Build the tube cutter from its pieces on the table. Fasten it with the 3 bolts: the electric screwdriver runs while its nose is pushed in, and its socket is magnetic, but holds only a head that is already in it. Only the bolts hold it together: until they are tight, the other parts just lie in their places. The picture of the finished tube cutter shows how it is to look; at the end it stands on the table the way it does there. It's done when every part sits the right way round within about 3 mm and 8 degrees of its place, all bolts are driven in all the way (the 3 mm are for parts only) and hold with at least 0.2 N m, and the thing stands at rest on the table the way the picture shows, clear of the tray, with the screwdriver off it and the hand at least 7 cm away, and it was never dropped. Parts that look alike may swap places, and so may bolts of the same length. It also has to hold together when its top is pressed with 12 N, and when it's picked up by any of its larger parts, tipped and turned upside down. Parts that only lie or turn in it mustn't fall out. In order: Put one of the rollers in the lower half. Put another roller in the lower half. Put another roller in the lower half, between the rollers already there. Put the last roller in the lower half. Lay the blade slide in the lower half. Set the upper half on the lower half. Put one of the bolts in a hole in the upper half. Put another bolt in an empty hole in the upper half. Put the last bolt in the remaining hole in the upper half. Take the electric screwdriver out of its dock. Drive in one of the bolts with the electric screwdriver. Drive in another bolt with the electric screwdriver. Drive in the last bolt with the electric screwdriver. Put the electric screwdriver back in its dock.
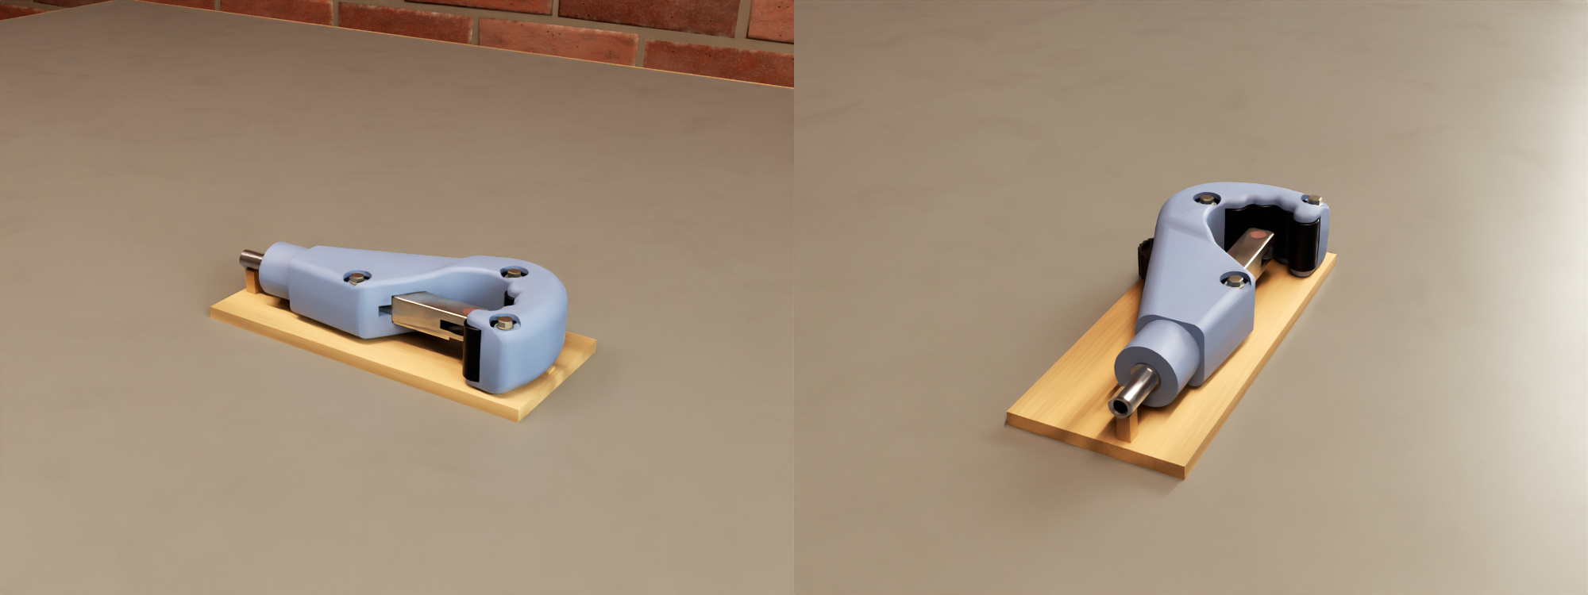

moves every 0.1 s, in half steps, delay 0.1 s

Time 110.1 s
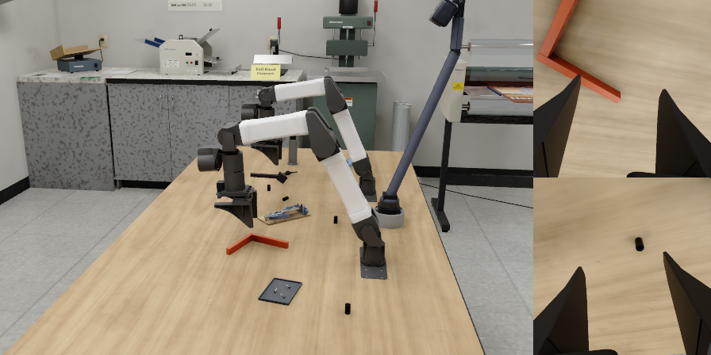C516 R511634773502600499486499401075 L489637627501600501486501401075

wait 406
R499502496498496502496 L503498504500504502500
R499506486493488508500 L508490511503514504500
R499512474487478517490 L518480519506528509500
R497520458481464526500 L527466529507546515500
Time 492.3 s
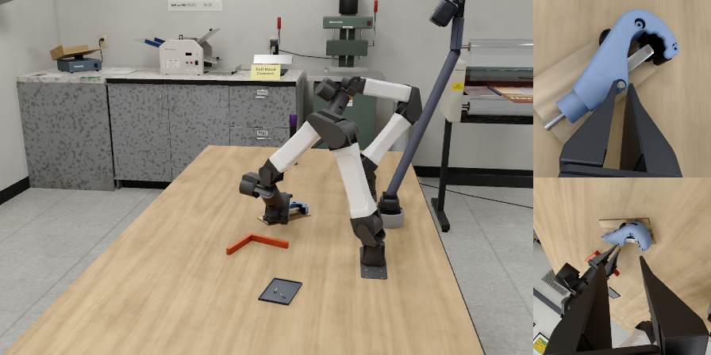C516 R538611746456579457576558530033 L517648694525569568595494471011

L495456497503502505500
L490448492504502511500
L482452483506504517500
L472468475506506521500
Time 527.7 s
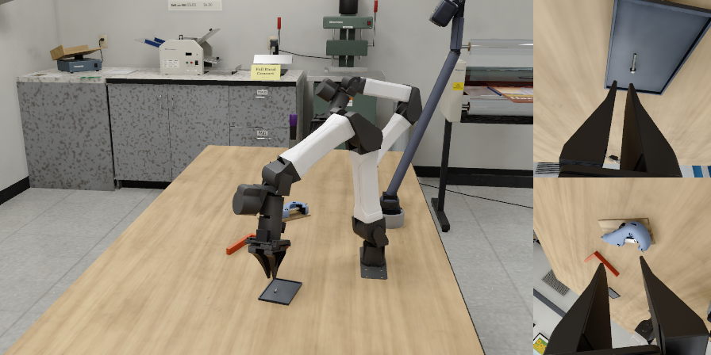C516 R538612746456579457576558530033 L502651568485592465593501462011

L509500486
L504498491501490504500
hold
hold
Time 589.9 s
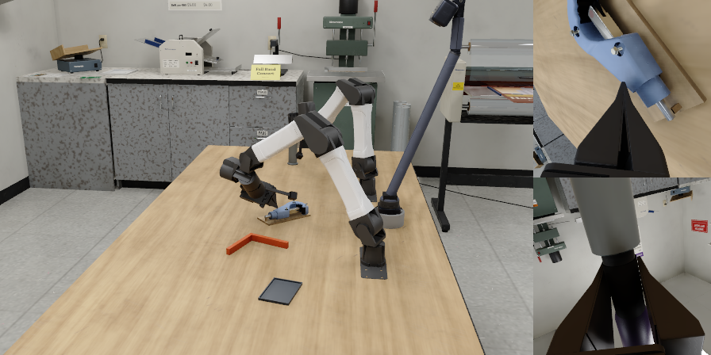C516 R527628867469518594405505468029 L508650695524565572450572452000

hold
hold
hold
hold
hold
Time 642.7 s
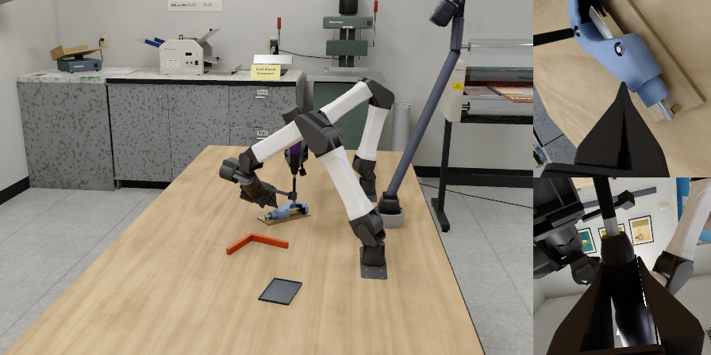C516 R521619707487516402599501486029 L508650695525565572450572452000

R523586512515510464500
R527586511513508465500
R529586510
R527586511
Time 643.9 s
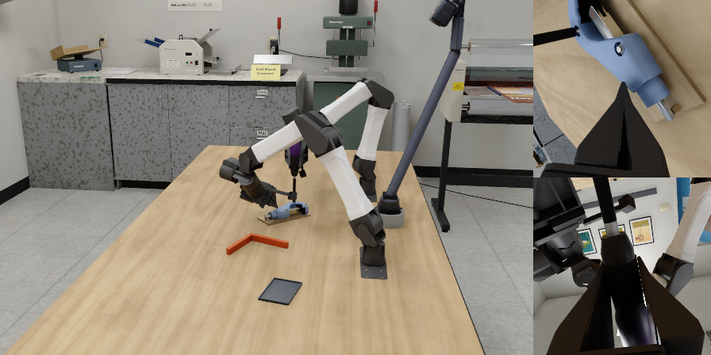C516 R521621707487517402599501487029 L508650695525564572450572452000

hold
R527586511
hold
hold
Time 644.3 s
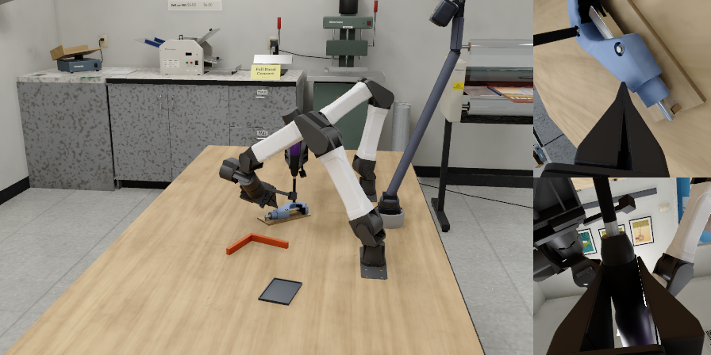C516 R521621707487517402599501487029 L508650695525564572450572452000

hold
hold
hold
hold
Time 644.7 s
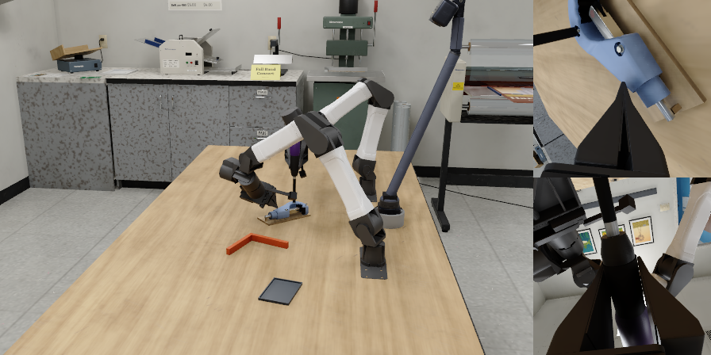C516 R521621707487517402599501487029 L508650695525564572450572452000

hold
hold
R527586511
hold
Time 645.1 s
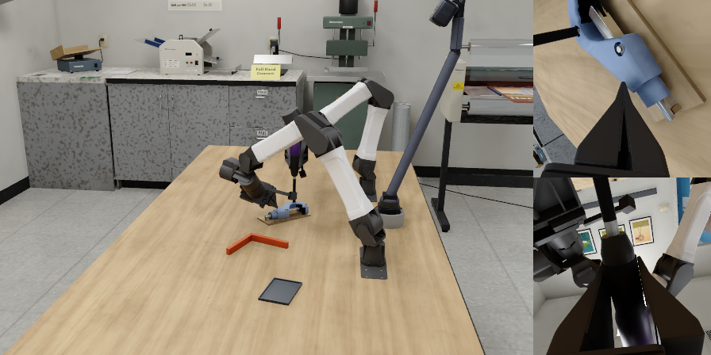C516 R521621707487517402599501487029 L508650695525564572450572452000

hold
hold
hold
R527586511
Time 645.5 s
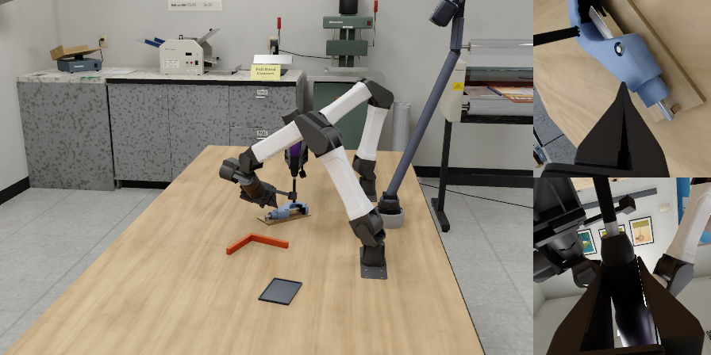C516 R521621707487517402599501487029 L508650695525564572450572452000

hold
hold
hold
R529586510
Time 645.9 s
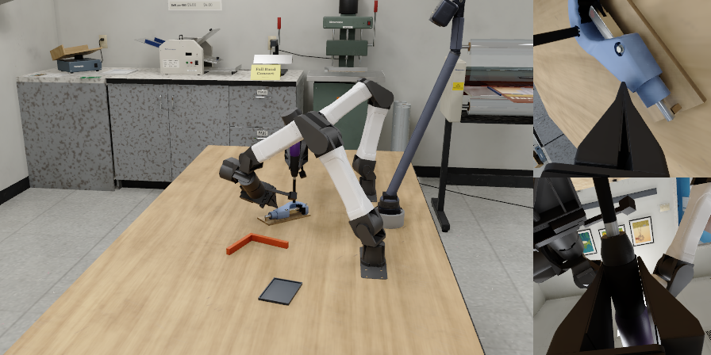C516 R521621707487517402599501487029 L508650695525564572450572452000

hold
hold
hold
R529586510
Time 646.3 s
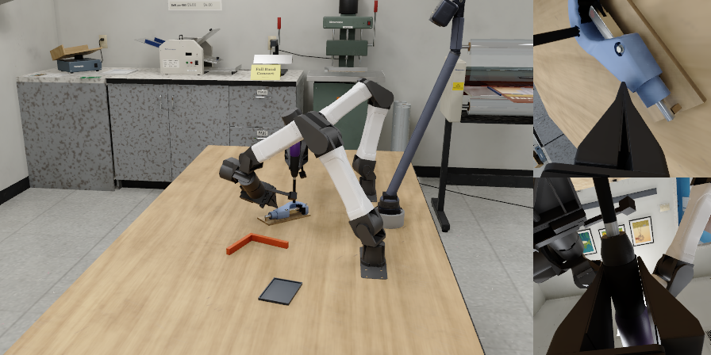C516 R521621707487517402599501487029 L508650695525564572450572452000

hold
hold
hold
hold
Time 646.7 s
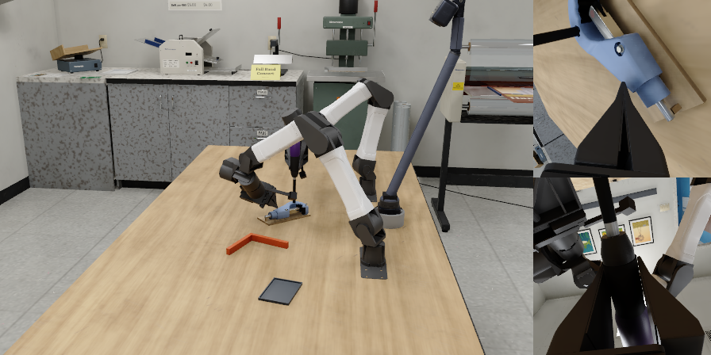C516 R521621707487517402599501487029 L508650695525564572450572452000

R529586510
hold
R526586509
hold
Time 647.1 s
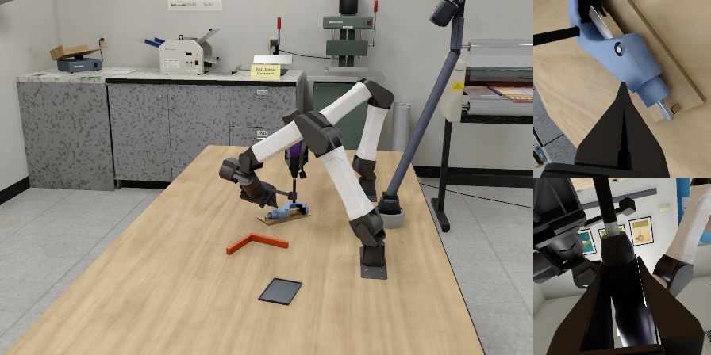C516 R521622707487517402599501487029 L508650695525564572450572452000

hold
hold
R529586510
hold
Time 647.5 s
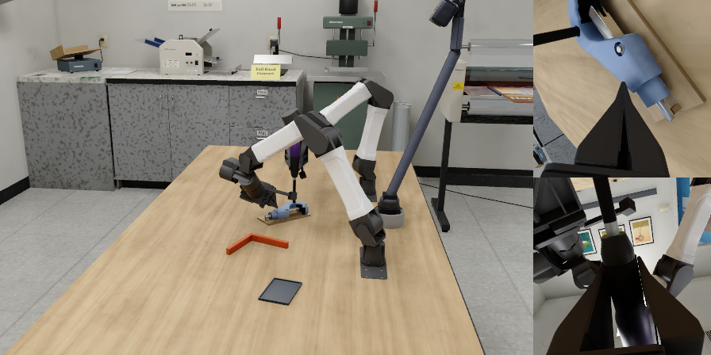C516 R521622707487517402599501487029 L508650695525564572450573452000

hold
hold
R527586511
hold
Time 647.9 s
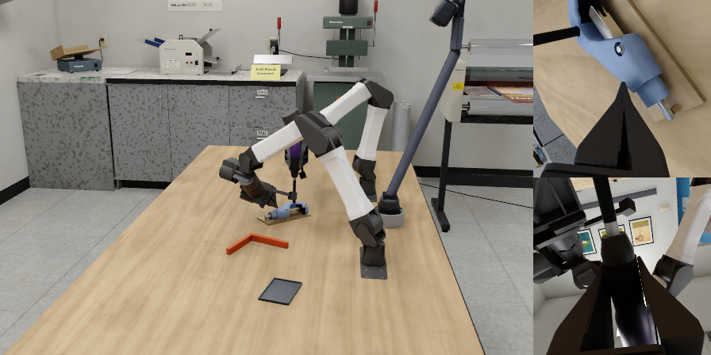C516 R521622707487517402599501487029 L508650695525564572450573452000

hold
hold
hold
hold
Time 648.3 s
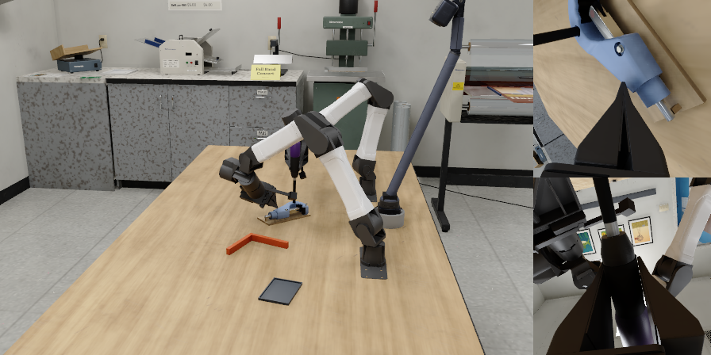C516 R521622707487517402599501487029 L508650695525564572450573452000

hold
hold
hold
hold
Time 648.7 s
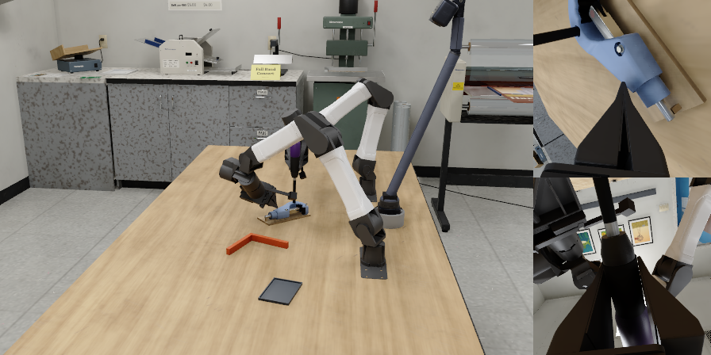C516 R521622707487517402599501487029 L508650695525564572450573452000

hold
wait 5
R524578509513510465500
R515554505510506478500
R506528499504502491500
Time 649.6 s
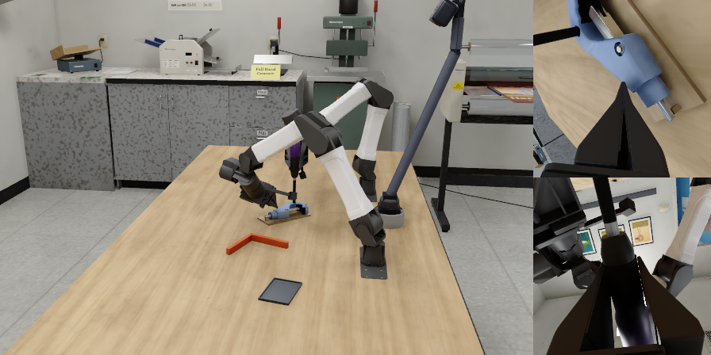C516 R521622707487517402599501487029 L508650695525564572450573452000

R499502496501498504500
R494478491497494515500
R491458488493492526500
R491438486491488537500
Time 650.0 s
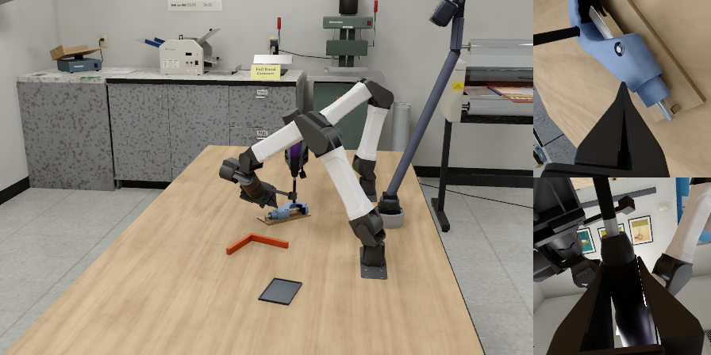C516 R521621707487515402599502488029 L508650695525564572450573452000

R492422483489486545500
R492408481488484551500
R492400483
R491398486489488547500
R487408488492492539500
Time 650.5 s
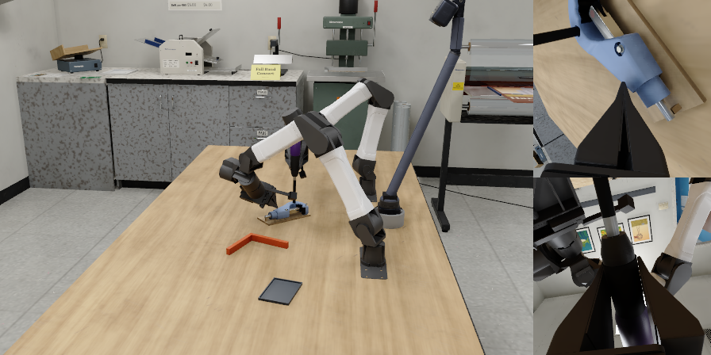C516 R522620707488515402599503488029 L508650695525564572450573452000

R490428492495496526500
R503458493498496511500
R514472491500494502500
R523462483499490506500
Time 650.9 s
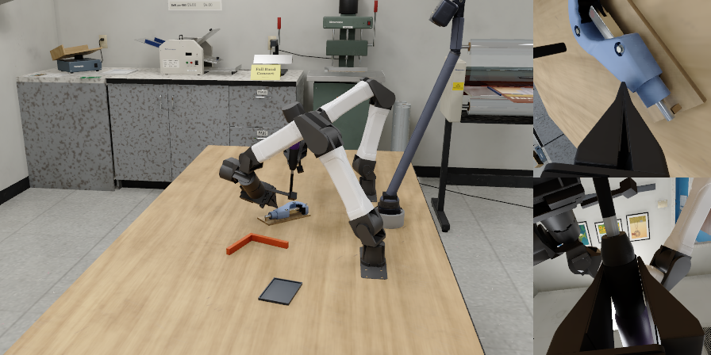C516 R520615707487514402599506488029 L508650695525564572450573452000

R530448475496486511500
R538448468495482515500
R544456466495480513500
R542464469495480513500
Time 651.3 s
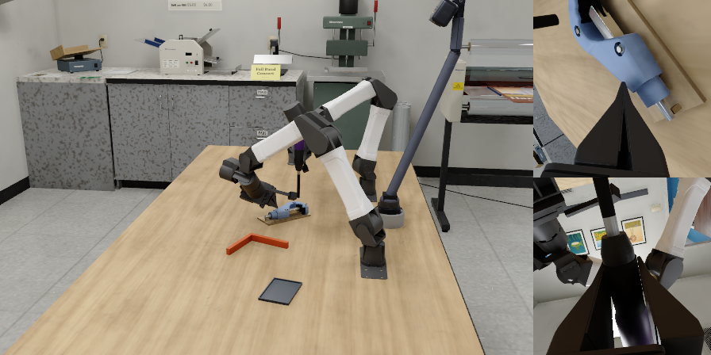C516 R526614704493516402600502493029 L508650695525564572450573452000

R535470474495484513500
R523476481493486514500
R514484487
R506490491494492511500
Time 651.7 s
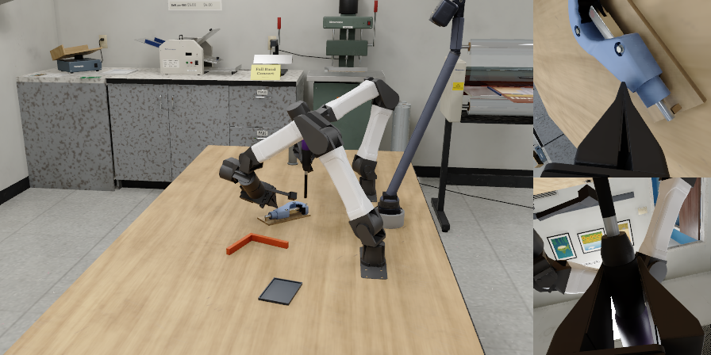C516 R531613700500516401600502500029 L508650695525564572450573452000

R505490493
hold
R503484493494494509500
hold
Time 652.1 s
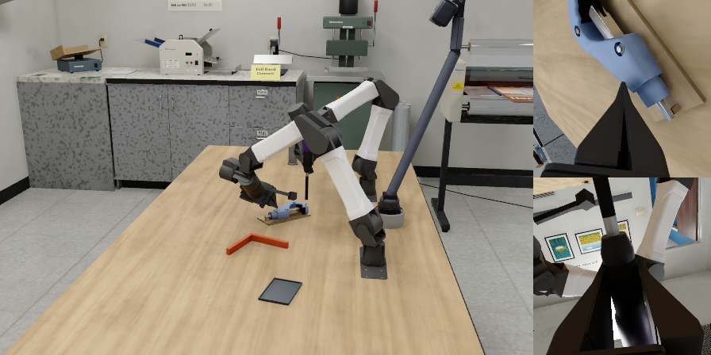C516 R532615700500516401600502501029 L508650695525564572450573452000

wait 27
R501482494
R498486498
R495492503494496509500
R496498503
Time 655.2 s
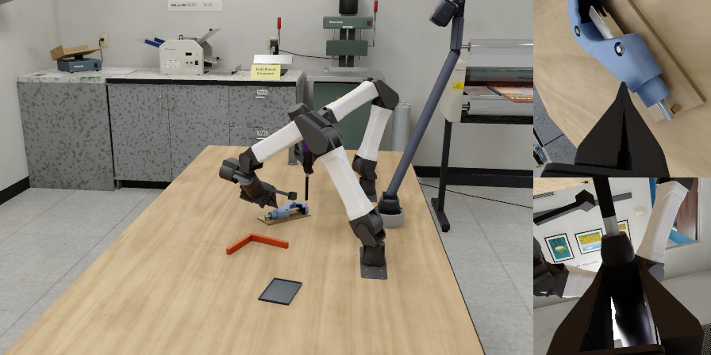C516 R532615700500516401600502501029 L508650695525564572450573452000

R497502505494498509500
R498498502
R498494500
R498494498495496507500
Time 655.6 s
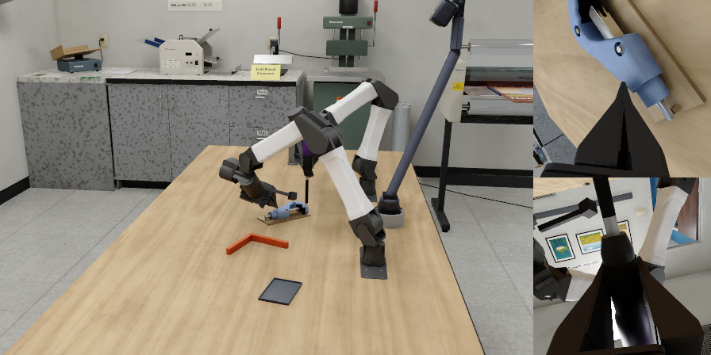C516 R532618701500516401600502500029 L508650695525564572450573453000

R500500500499498504500
R500504500498498502500
R500508502500500500500
R500514502502500498500
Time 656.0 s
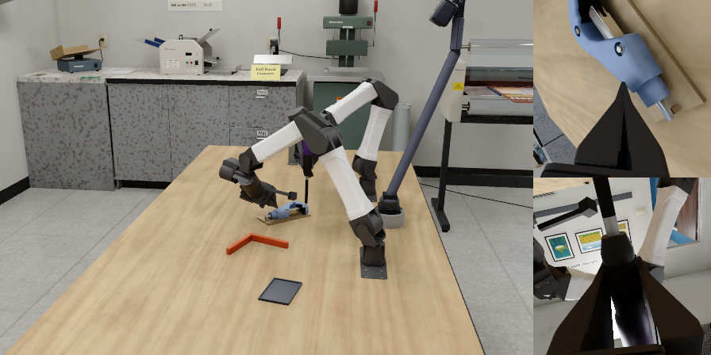C516 R532618701500515401600503500029 L508650695525564572450573453000

R501518504501500496500
hold
hold
R500518502503502495500
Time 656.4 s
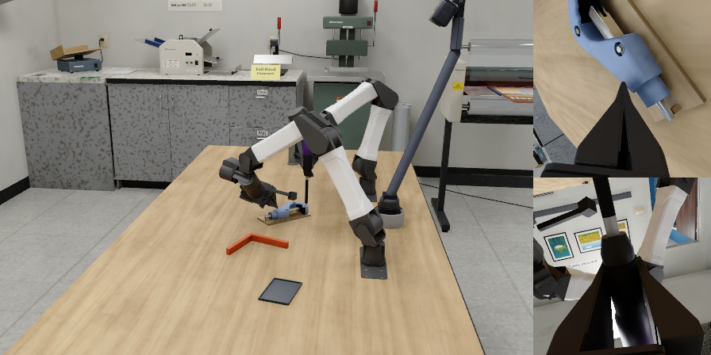C516 R532618701500515401600503501029 L508650695525564572450573453000

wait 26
R504514499501500496500
R509506494500496498500
R509504494500496498500
R511504492
R509504492
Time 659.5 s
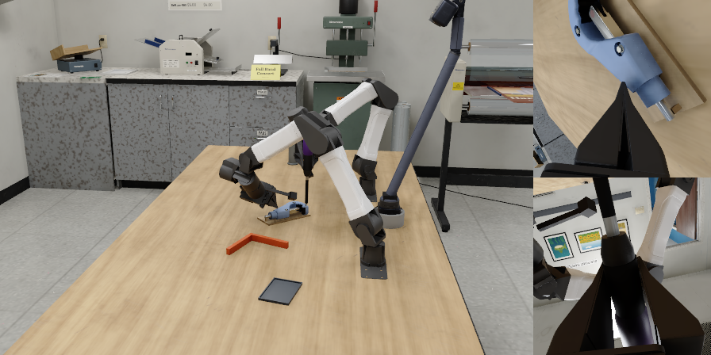C516 R532618700501515401600502501029 L508650695525564572450573453000

R507502492
hold
R509504494
R507508494500498498500
R505512497501500496500
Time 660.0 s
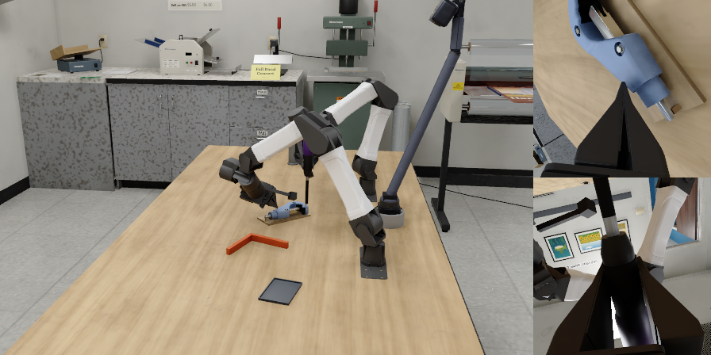C516 R532618700501515401600502501029 L508650695525564572450573453000

R505512497
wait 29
R505514497503500495500
R506524499504502491500
R507538503509504484500
R509552506512508477500
R513566512514510470500
R515576513518510468500
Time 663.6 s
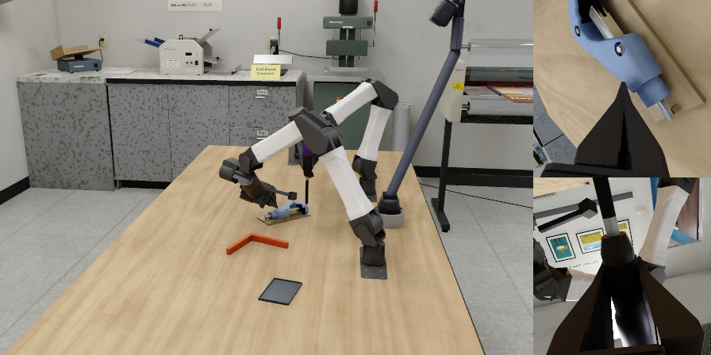C516 R532619700500516401600501500029 L508650695525564572450573453000

R519584514519510465500
R522588516521510463500
R522586516
R522586518
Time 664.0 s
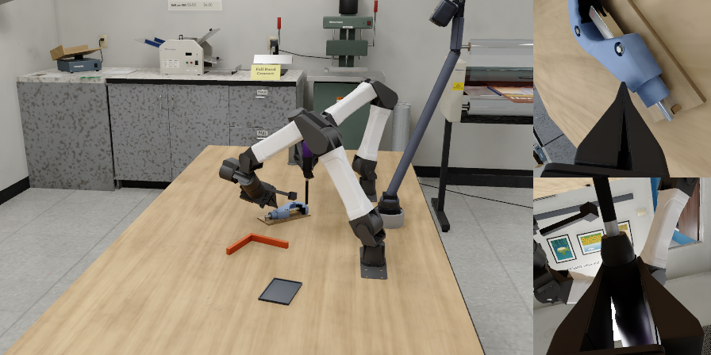C516 R532620700499517401600501499029 L508650695525564572450573453000

hold
hold
hold
R522584516
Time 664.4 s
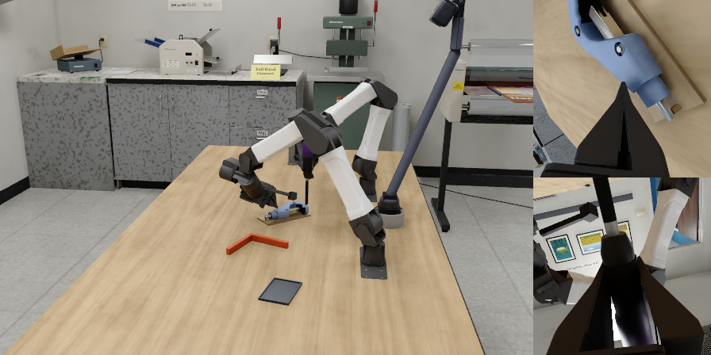C516 R532620700499517401600501500029 L508650695525564572450573453000

R522584516519512465500
R520584516
hold
hold
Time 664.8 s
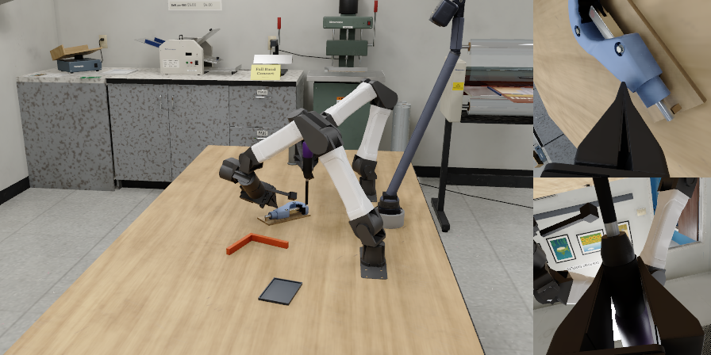C516 R532620700499517401600501499029 L508650695525564572450573453000

hold
hold
R520584516
hold
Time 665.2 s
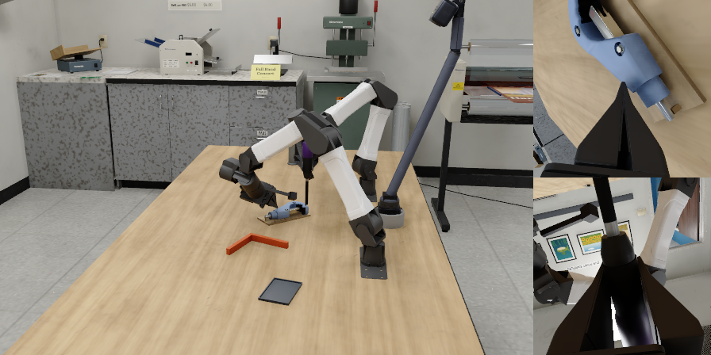C516 R532620700499517401600501499029 L508650695525564572450573453000

hold
hold
hold
R520584516
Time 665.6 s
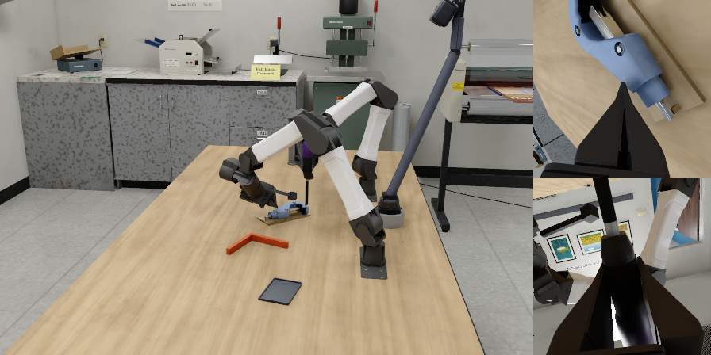C516 R532621700499517401600501499029 L508650695525564572450573453000

hold
hold
R520584516
hold
